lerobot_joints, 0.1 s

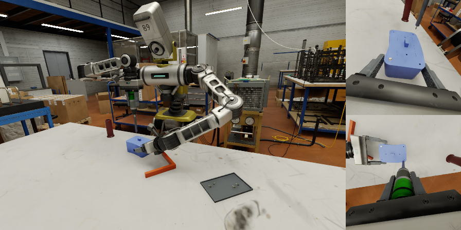R joints 97 26 -79 122 -78 99 -85, 306 -51 241, 1 0 -100, 5 -100 0, 35. L joints 55 44 -88 92 -43 52 -97, 354 37 40, -29 -86 -42, -95 32 0, 90. Torso joints 373. Base. Camera 934 491 406, -86 -44 -28, -44 90 -5
{"right_j1.pos": 96.7, "right_j2.pos": 25.8, "right_j3.pos": -78.8, "right_j4.pos": 122.3, "right_j5.pos": -77.7, "right_j6.pos": 98.8, "right_j7.pos": -85.0, "right_grip.pos": 31, "left_j1.pos": 55.2, "left_j2.pos": 44.1, "left_j3.pos": -87.6, "left_j4.pos": 92.0, "left_j5.pos": -43.1, "left_j6.pos": 51.9, "left_j7.pos": -96.9, "left_grip.pos": 81, "t1.pos": 373.3, "forward.pos": 0.0, "left.pos": 0.0, "turn_left.pos": 0.0}

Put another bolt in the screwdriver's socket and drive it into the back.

{"right_j1.pos": 96.6, "right_j2.pos": 26.7, "right_j3.pos": -78.6, "right_j4.pos": 123.1, "right_j5.pos": -77.5, "right_j6.pos": 98.9, "right_j7.pos": -84.5, "right_grip.pos": 22, "left_j1.pos": 55.2, "left_j2.pos": 44.2, "left_j3.pos": -87.6, "left_j4.pos": 92.0, "left_j5.pos": -43.1, "left_j6.pos": 52.0, "left_j7.pos": -97.0, "left_grip.pos": 81, "t1.pos": 373.4, "forward.pos": 0.0, "left.pos": 0.0, "turn_left.pos": 0.0}
